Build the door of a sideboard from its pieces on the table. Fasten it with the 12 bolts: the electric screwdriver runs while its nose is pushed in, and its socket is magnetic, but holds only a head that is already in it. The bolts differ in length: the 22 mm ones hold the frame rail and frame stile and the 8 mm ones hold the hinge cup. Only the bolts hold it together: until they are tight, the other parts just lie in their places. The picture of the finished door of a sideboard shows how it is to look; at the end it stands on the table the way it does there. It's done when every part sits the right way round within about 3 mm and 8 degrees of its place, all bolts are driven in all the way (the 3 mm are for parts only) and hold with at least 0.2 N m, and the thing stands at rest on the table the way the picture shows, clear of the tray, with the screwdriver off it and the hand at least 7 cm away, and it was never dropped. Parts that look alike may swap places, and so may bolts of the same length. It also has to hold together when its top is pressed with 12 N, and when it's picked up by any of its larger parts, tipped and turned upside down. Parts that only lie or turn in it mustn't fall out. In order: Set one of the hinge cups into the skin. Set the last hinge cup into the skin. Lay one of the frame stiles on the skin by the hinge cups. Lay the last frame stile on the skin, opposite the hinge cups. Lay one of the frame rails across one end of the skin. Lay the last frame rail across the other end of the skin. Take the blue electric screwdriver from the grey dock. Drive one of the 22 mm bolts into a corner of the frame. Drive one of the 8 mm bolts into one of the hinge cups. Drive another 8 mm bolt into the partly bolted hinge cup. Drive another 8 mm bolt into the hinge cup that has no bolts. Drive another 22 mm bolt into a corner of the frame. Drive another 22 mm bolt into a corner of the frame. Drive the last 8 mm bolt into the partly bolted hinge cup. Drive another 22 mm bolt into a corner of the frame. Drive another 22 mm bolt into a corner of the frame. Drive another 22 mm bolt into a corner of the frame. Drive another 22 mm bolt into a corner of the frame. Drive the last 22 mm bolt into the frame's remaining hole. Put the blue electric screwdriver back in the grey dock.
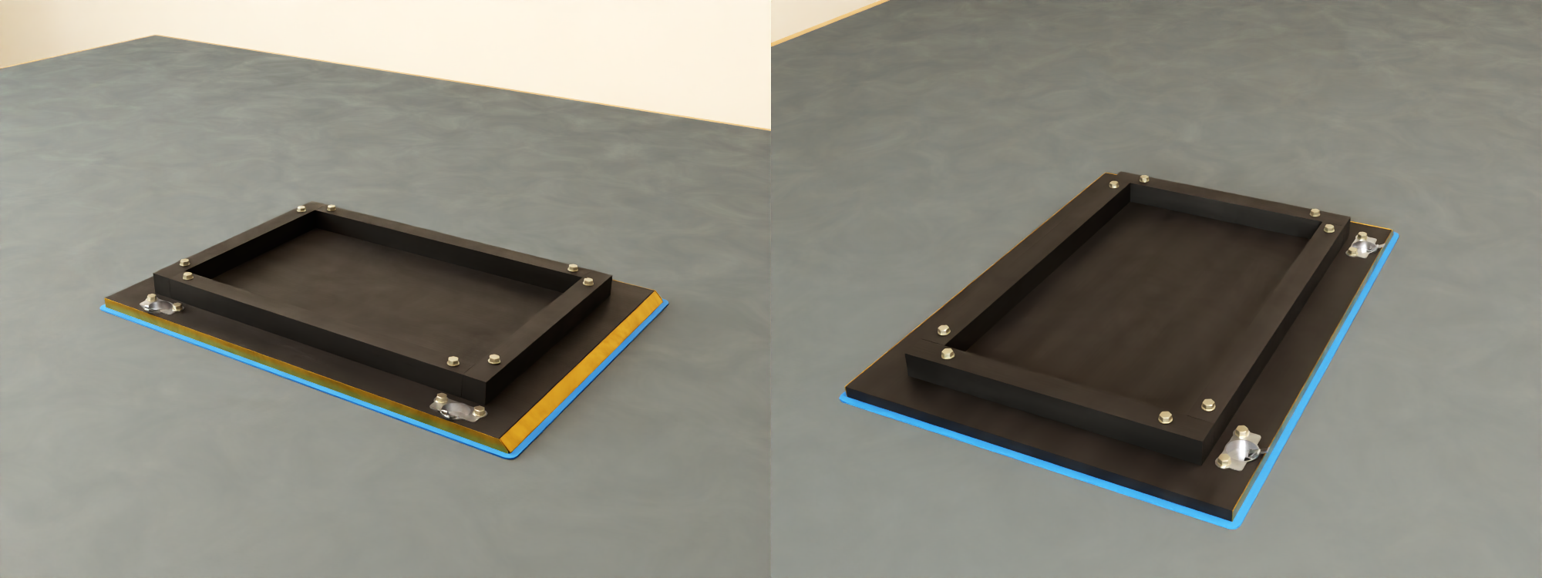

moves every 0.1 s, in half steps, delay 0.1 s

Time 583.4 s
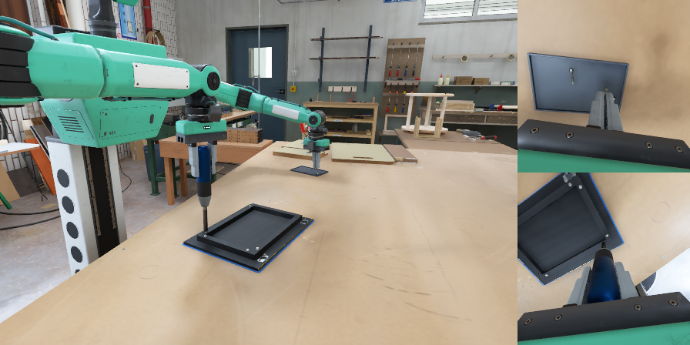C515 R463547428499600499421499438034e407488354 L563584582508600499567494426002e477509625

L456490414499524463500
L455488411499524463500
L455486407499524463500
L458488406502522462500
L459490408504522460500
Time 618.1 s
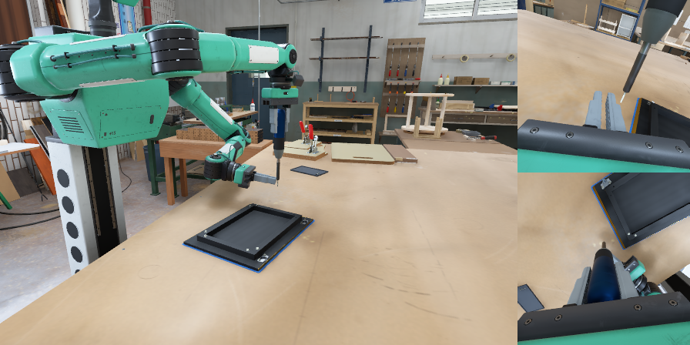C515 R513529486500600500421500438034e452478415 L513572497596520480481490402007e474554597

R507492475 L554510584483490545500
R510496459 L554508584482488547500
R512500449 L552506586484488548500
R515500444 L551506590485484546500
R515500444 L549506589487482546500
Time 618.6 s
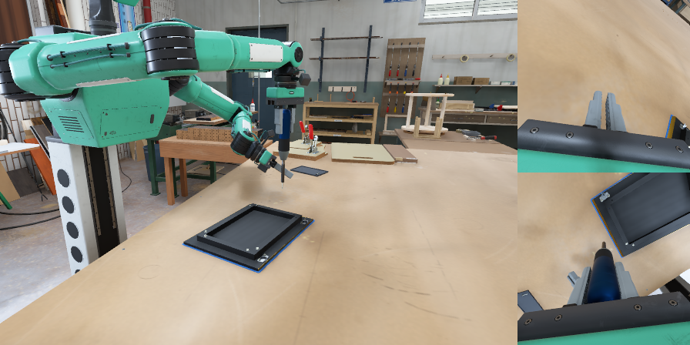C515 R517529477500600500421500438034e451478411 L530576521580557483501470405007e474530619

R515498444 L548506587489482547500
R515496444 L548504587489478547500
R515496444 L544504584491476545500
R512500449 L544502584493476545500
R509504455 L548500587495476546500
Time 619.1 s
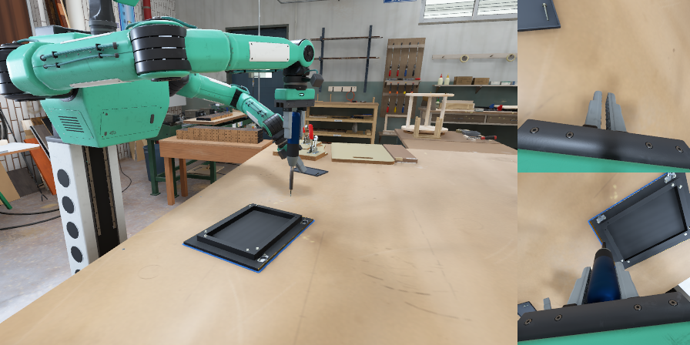C515 R521530461500600500421500438034e448479404 L544578545552585490534468411007e472509630

R506506471 L547502589497474544500
R503508486 L546504585500472543500
R499510496 L545504582502472543500
R496508499 L542502584504472542500
R496506499 L532506566504478533500
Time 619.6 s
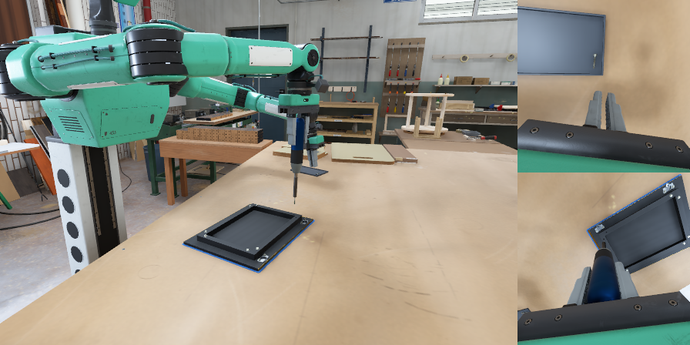C515 R523533456500600500421500438034e447481401 L559579569514599497565489425007e476509627

R496504497 L518516540504486521500
R496502497 L506520520504494509500
R496500499 L501514506
L498508502
hold
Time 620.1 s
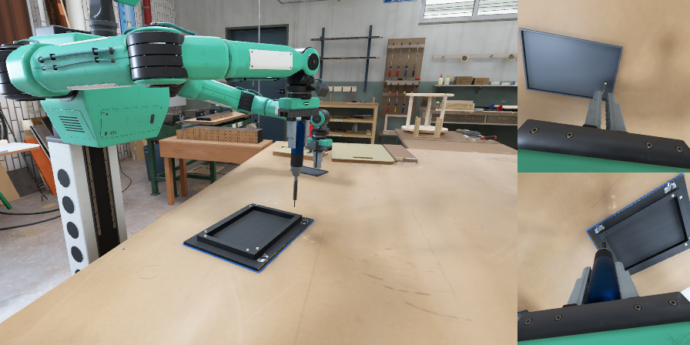C515 R523535456500600500421500438034e447482400 L563583577500600500572500431007e481514620

L496498499500498500500
hold
hold
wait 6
R496496499
R496506499
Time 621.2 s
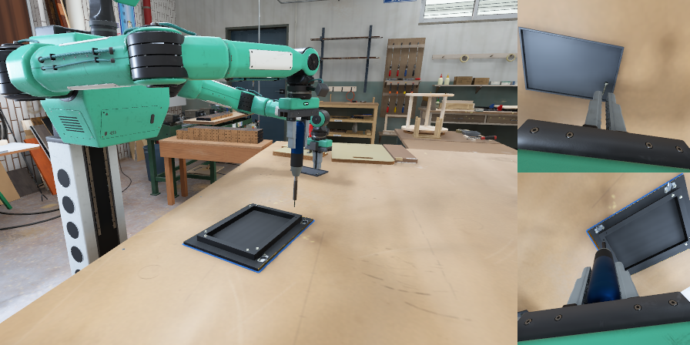C515 R523535456500600500421500438034e447482400 L563584577500600500573500432007e481514620

R496518499
R496520499
R496516499
R496508499
R496502499
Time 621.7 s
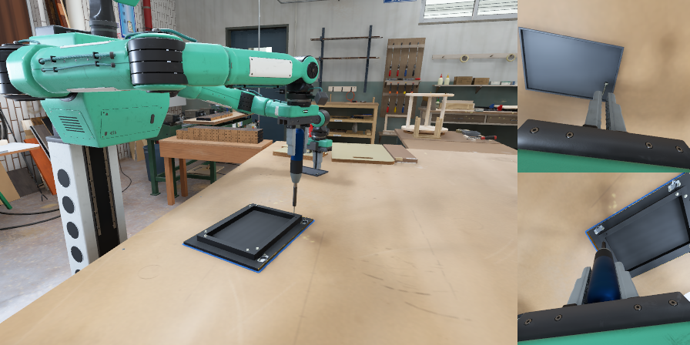C515 R523541456500600500421500438034e447484400 L563584577500600500573500432007e481514620

R496500501
hold
R496498499
hold
hold
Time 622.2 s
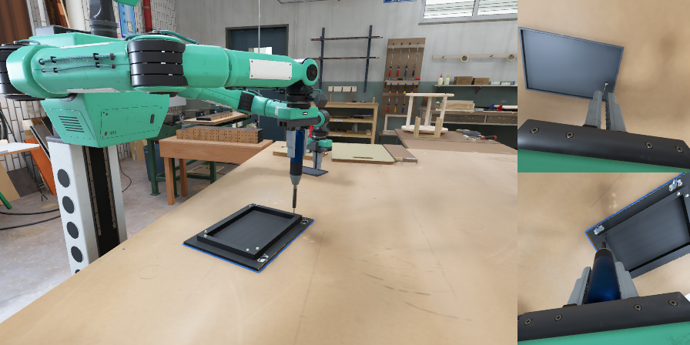C515 R523542456500600500421500438034e447485400 L563584577500600500573500432007e481514620

R498498500
hold
R496498499
hold
R496496499
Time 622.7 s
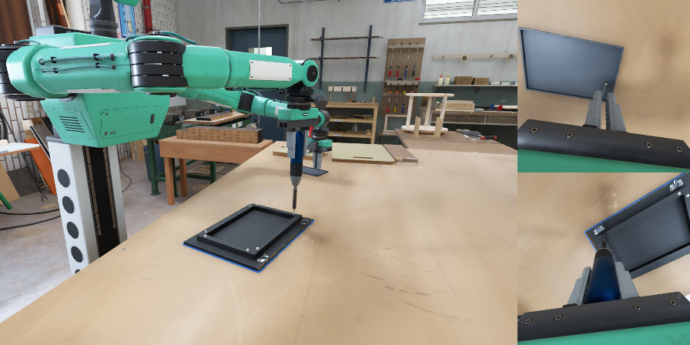C515 R523542456500600500421500438034e448485400 L563584577500600500573500432007e481514620

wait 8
R496496499
R496502499 L498502500
R498506500 L498510500
R498506500 L496520497
R496504499 L496524497
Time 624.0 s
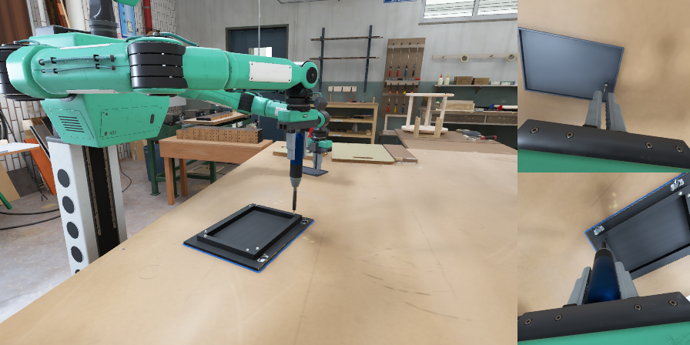C515 R523544456500600500421500438034e448486400 L563585577500600500573500432007e481514620

R496502499 L496520497
R496500497 L496510499
R496500499 L496504499
R496502501 L498504500
R496508499 L498506502
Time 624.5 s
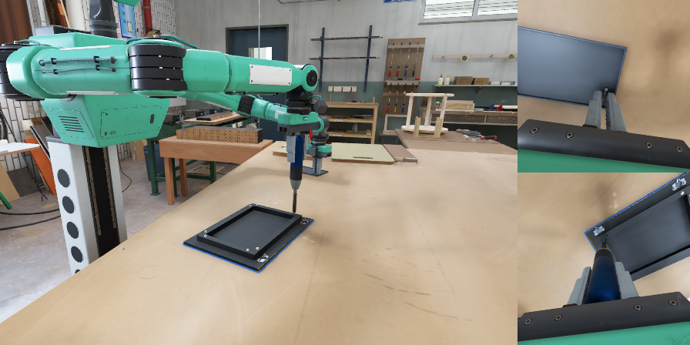C515 R523545456500600500421500438034e448487400 L563590577500600500573500432008e481516619

R498514500 L498508502
hold
R498508500
hold
hold
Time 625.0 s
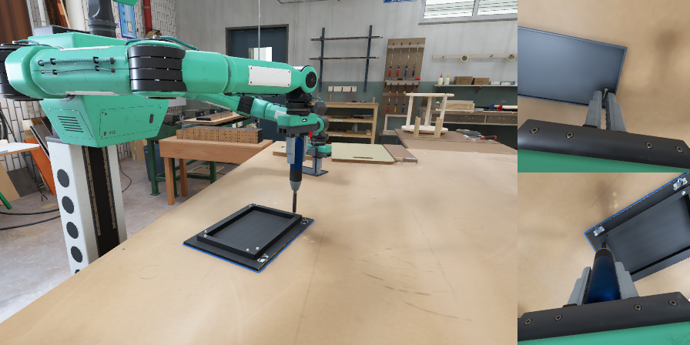C515 R523546456500600500421500438034e448487401 L563590577501600500573499432007e481517619

hold
hold
hold
L496504501
L496500501
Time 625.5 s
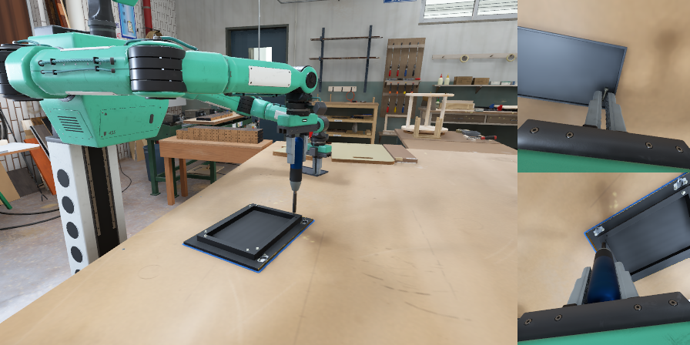C515 R523546456500600500421500438034e448488401 L563590577500600500573499432007e481517619

L496498501
L495498503
L495502503
R498506498 L496504501
L498502498
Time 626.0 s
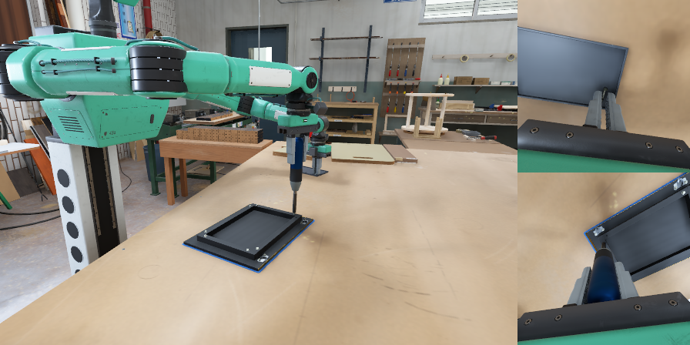C515 R523546456500600500421500438034e448488401 L562590577500600500573500432007e481516619

L498500498
hold
L498500500
hold
hold
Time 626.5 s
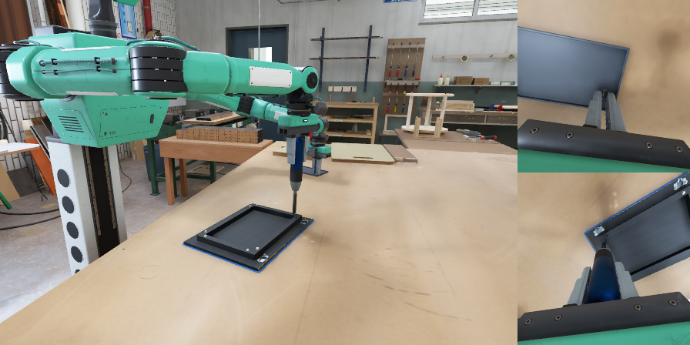C515 R523546456500600500421499438034e448488401 L562591577500600500573500432007e481517619

hold
L498500500500500500497
hold
L498500500500500500497
hold
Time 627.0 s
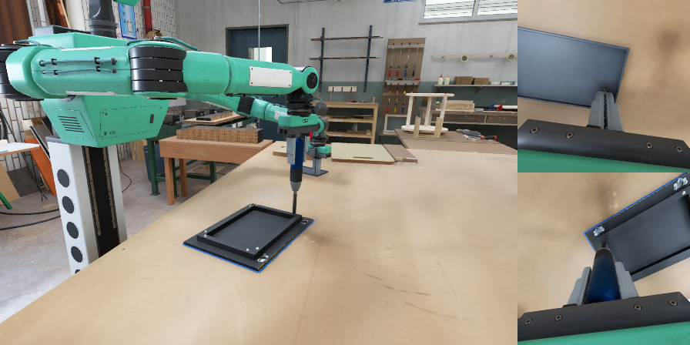C515 R523546456499600500421499438034e448488401 L562591577500600500573500432002e481517619

hold
hold
hold
hold
hold
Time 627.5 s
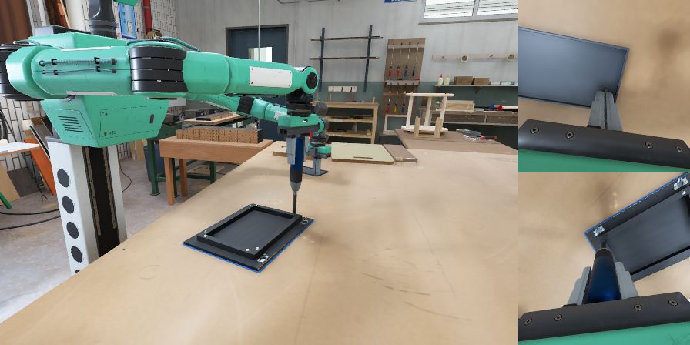C515 R523547456500600500421500438034e448488401 L562591577500600500573500432001e481517619

hold
hold
hold
hold
hold
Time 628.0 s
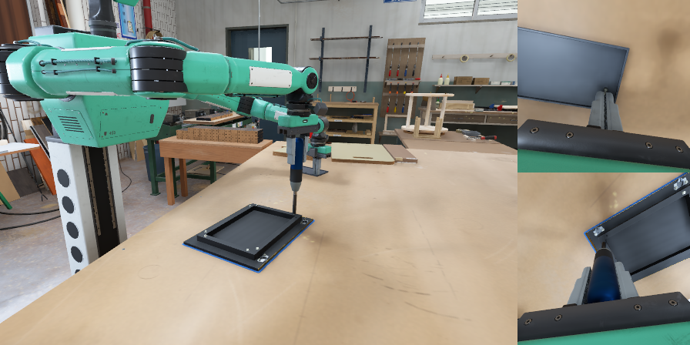C515 R523547456500600500421500438034e448488401 L562591577500600500573500432001e481517619

R496506499 L498494500
L498488500
R498506498 L498476498
R496506497 L495466493500502498500
L485466473498508487500
